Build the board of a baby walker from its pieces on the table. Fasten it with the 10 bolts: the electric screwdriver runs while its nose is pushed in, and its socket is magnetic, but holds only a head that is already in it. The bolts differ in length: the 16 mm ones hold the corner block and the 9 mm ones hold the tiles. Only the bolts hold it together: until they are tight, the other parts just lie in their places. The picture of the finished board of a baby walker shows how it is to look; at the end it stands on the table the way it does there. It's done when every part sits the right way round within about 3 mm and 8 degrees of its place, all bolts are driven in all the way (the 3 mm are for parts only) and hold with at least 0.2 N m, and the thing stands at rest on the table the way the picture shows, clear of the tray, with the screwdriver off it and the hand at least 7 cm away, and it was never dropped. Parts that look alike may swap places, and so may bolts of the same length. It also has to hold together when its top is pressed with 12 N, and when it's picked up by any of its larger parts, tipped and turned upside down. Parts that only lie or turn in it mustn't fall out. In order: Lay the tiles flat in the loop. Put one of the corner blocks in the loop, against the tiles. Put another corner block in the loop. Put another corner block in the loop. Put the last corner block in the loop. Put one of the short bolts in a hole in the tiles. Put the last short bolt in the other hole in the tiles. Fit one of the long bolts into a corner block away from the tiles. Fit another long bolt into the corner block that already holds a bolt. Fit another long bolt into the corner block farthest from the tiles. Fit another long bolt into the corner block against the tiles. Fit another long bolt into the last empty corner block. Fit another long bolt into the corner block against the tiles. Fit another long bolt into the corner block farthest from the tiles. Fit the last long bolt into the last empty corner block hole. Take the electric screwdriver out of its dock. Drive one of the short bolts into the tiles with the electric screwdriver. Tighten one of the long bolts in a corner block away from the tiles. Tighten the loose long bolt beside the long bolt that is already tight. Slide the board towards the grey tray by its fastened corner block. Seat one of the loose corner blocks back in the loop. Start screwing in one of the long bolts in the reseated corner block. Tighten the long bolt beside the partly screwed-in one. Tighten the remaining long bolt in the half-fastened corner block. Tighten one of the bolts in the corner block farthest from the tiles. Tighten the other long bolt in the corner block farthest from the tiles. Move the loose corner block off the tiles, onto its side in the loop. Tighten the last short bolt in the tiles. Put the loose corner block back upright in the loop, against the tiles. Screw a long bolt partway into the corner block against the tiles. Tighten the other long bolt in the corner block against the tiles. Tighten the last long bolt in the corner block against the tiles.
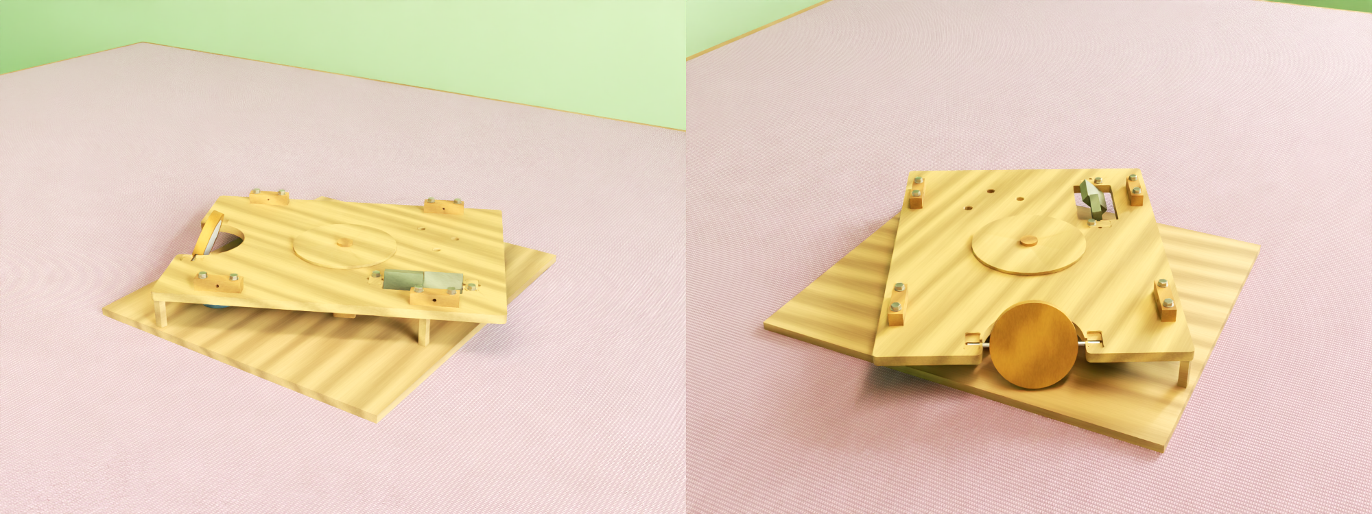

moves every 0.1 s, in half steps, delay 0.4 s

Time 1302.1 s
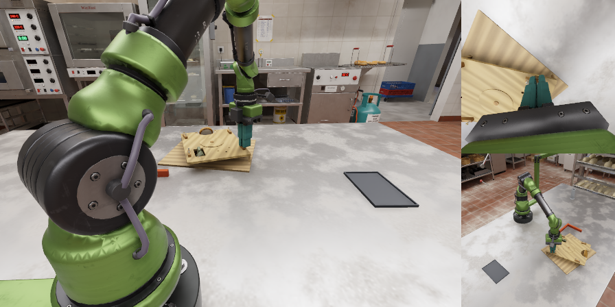C526 R505570403500600501566500425006e495475336

hold
hold
hold
hold
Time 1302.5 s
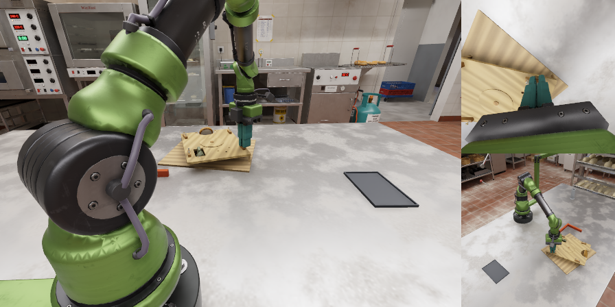C526 R505570403500600501566500425006e495475336

hold
hold
hold
hold
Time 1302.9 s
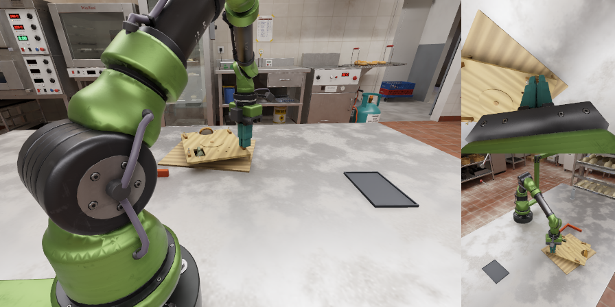C526 R505570403500600501566500425006e495475336

hold
hold
hold
hold
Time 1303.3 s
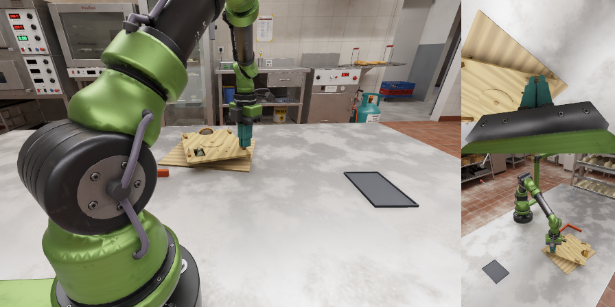C526 R505570403500600501566500425006e495475336

hold
hold
hold
hold
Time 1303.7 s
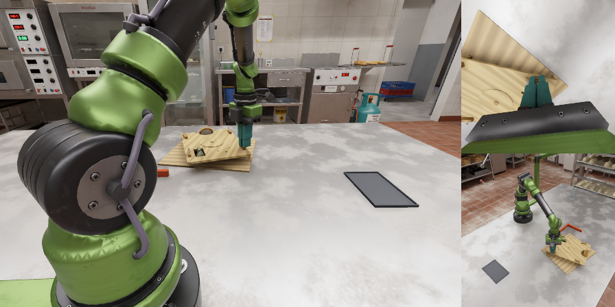C526 R505570403500600501566500425006e495475336

hold
hold
hold
hold
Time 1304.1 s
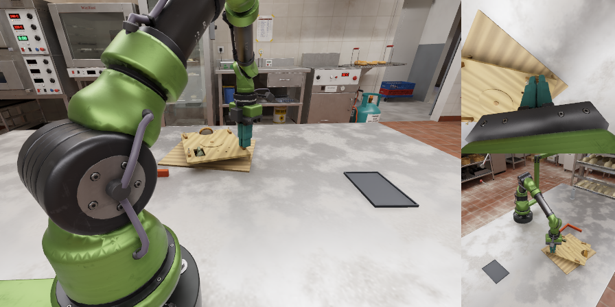C526 R505570403500600501566500425006e495475336

hold
hold
hold
hold
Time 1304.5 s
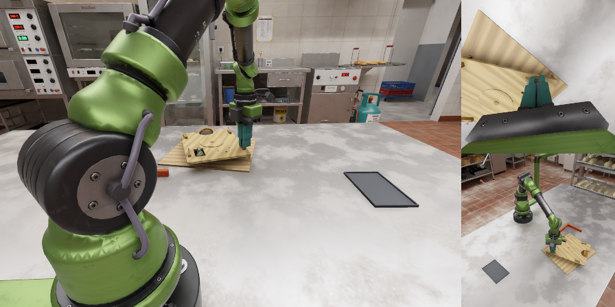C526 R505570403500600501566500425006e495475336

hold
hold
hold
hold
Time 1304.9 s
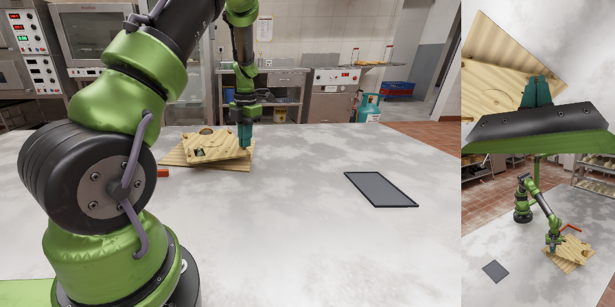C526 R505570403500600501566500425006e495475336

hold
hold
hold
hold
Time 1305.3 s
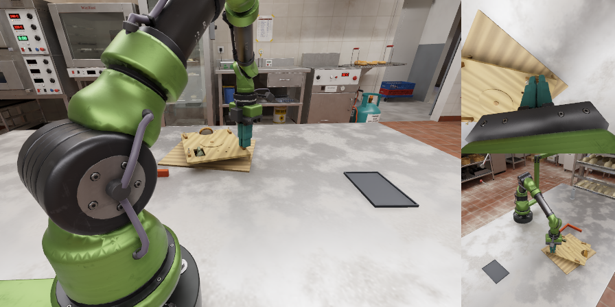C526 R505570403500600501566500425006e495475336

hold
hold
hold
hold
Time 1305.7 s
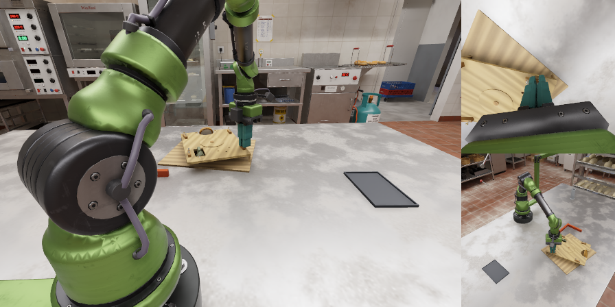C526 R505570403500600501566500425006e495475336

hold
hold
hold
hold
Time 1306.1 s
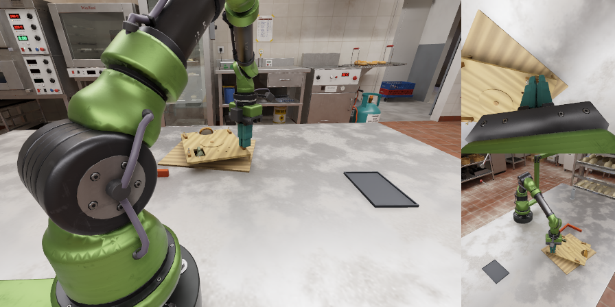C526 R505570403500600501566500425006e495475336

hold
hold
R503502500
hold
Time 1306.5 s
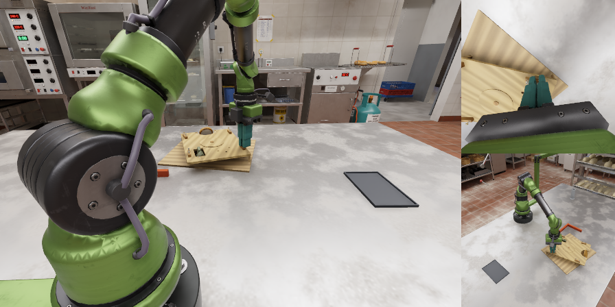C526 R505570403500600501566500425006e495475336

R503500500500508500500
R503500500500524500500
R503500500500544500500
R504500498499562499500
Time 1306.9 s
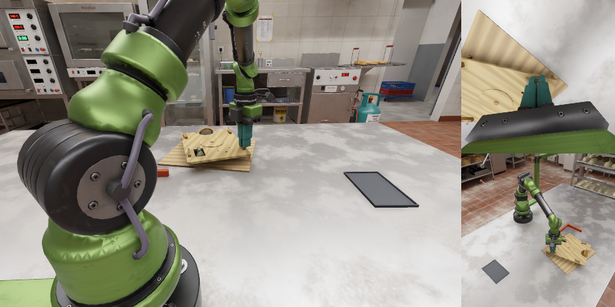C526 R505571403500600501566500425006e495475336

R504500498499574499500
R503500497501578499500
R503500497501578499500
R501500496501578499500
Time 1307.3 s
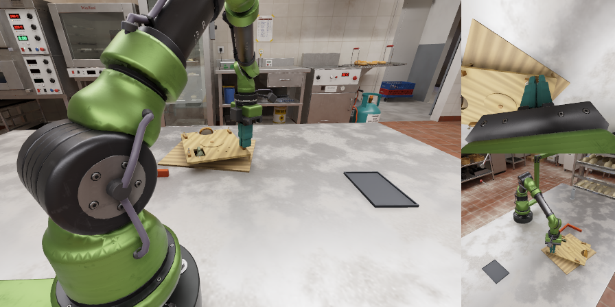C526 R506571403500600500552500414006e494475336

R500500497500578500500
R500500497500578500500
R500500497499578499500
R500500497499578499500
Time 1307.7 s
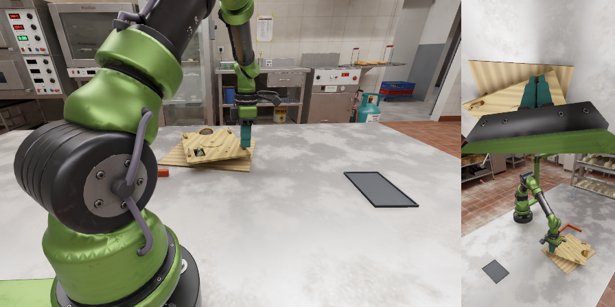C526 R506571402500600500499500400006e491473337

R498500496500578500500
R498500496501578499500
R498500496500578500500
R498500496500578500500
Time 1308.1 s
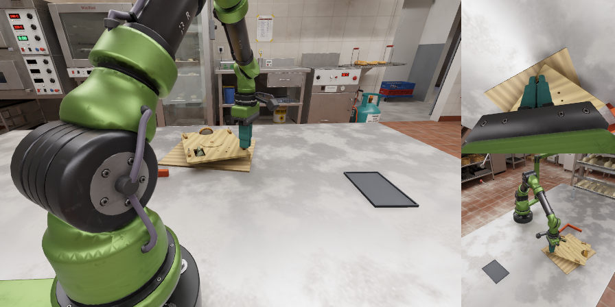C526 R506571402500600500445500417006e487472338

R498500496500576500500
R497502497499576499500
R497502497497578500500
R496502499499578501500
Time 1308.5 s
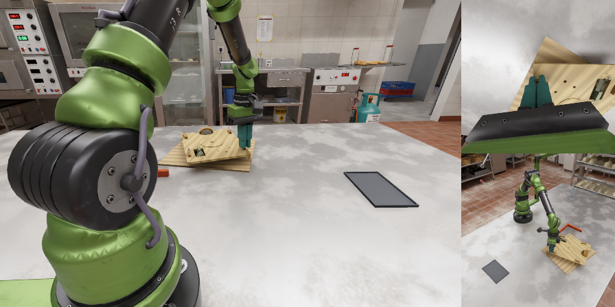C526 R505571401500600500408500460006e483471339

R497502500500578500500
R497502500500578500500
R496500502500578500500
R497500503500578500500
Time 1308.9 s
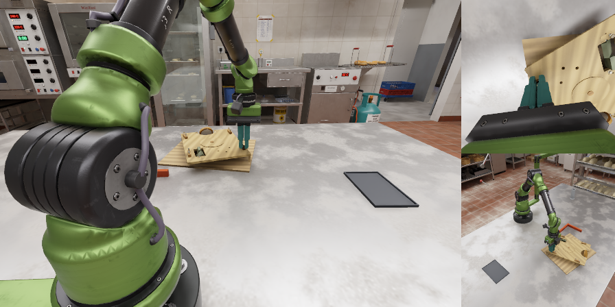C526 R504571401500600500401500516006e479471340

R497500503500578500500
R499500504500578500500
R499500504500578500500
R500500503500576500500
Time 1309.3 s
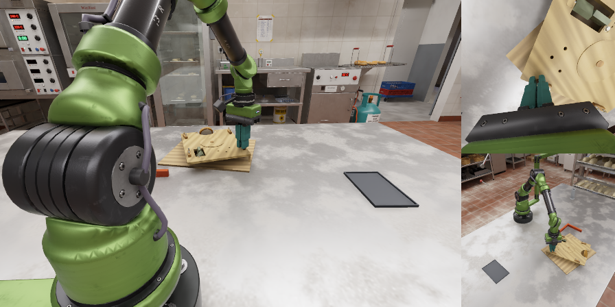C526 R504571401500600500426500567006e475472342

R500500503501568499500
R501500501501554499500
R501500501500534500514
R503500500500514500505
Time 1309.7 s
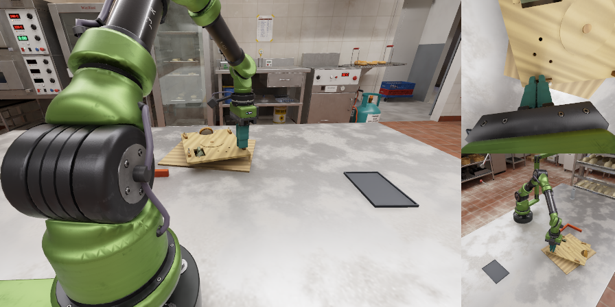C526 R503571402500600500475500597006e470473344

hold
hold
R499498501500492500497
R497500500500476500497
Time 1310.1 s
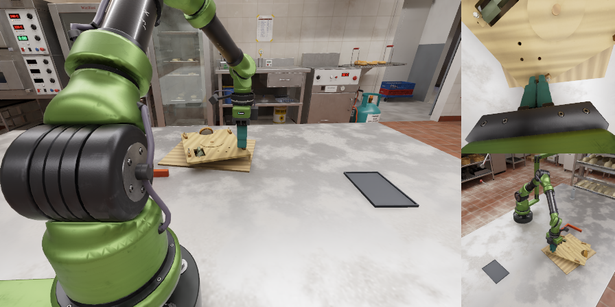C526 R503571402500600500514500599006e467474345

R499500499500456500500
R500500497500436500497
R501500496500426500500
R501500496500422500500
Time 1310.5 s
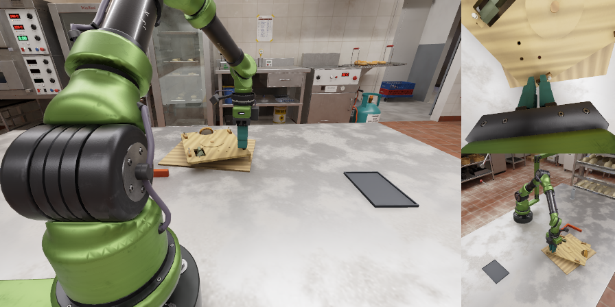C526 R504571402500600500514500599011e467474345

R501500496500422500500
R501500496500424500508
R503500497499424499500
R503500500499422499500
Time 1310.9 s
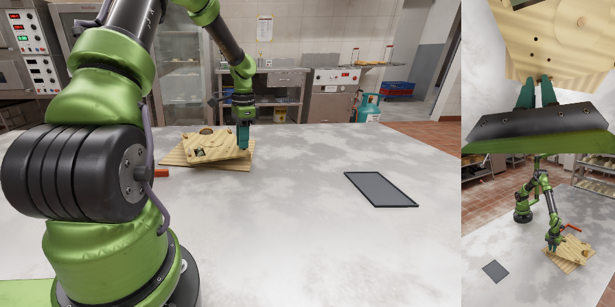C526 R504571402500600500472500596017e471473344

R503500500500422500500
R504500498500422500497
R504500498500422500500
R501500499500424500500
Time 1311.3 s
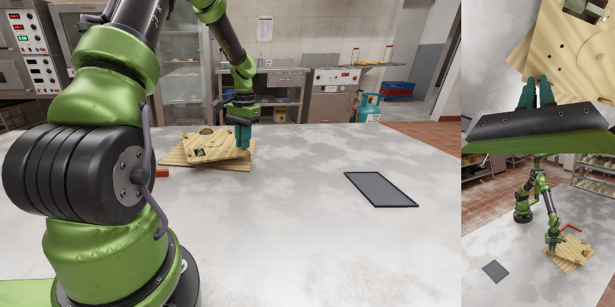C526 R504571401500600500425500566013e475472342

R503500500500424500500
R504500501500422500500
R504500501500422500500
R503500503500422500500
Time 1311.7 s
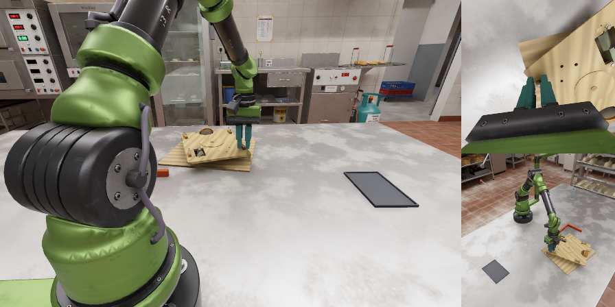C526 R505571401500600500401500514015e479471340

R503500503499422499500
R503498503499424499500
R502500504500424500500
R502502504500422500500
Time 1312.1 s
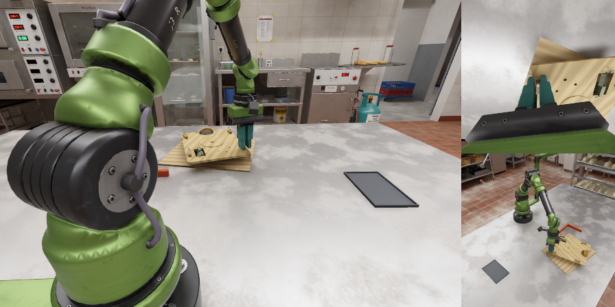C526 R505571401500600500409500458012e483471339

R500502503500422500500
R500500503500422500500
R502498504500422500500
R500498506500422500500
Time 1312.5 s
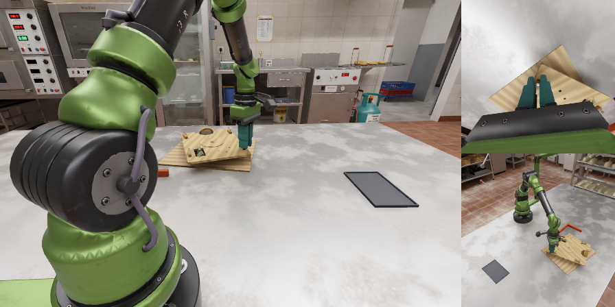C526 R506570401501600500446500416012e487472338

R499500504500424500500
R499500504500424500500
R499500504500430500500
R500500503500446500500
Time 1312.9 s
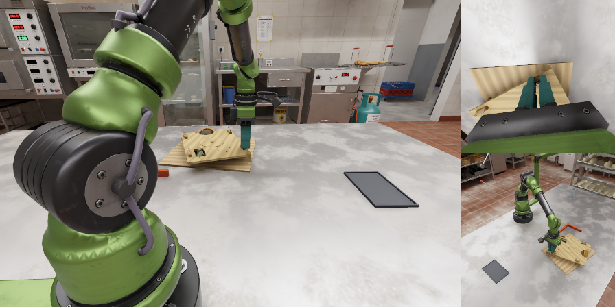C526 R506571402500600500501500400012e491473337

R500500500500466500500
R500500500
hold
R500500500500500500500
